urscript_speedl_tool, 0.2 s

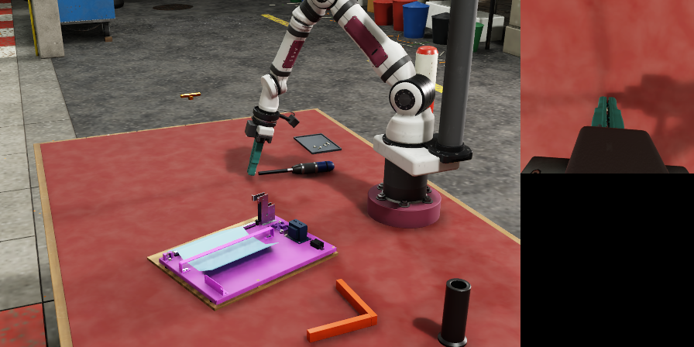R -33 669 1631, -25 97 3, -23 -9 97, 2. Camera 1456, -1 38 92, 100 2 0

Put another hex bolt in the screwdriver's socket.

speedl(in_tool([-0.008, -0.005, 0.003, 0.00, 0.00, 0.00]), a=5)
rq_move(255)
